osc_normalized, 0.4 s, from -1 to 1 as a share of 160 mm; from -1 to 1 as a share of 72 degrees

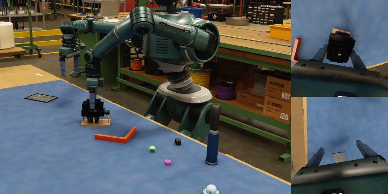R 374 -321 940, 0 0 -100, 87 49 0, 104. L 407 -62 853, 1 -2 -100, -60 -80 1, 71. Base. Camera 1232 1306 1377, -60 -74 -30, -78 63 2

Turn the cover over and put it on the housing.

[0.000, 0.000, 0.000, 0.000, 0.000, 0.000, -0.89, -0.006, -0.002, -0.066, 0.011, 0.003, 0.000, -0.12, 0.000, 0.000, 0.000]
